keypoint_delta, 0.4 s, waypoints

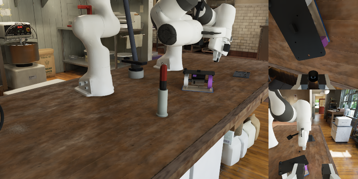R 290 69 1005, 66 1 75, 75 0 -66, 26. L 432 232 1255, -21 95 -24, 61 32 73, 14. Camera 396, 0 30 95, 100 0 0

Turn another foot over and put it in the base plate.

R478488475502500497495500503 L465525476542501547557522566
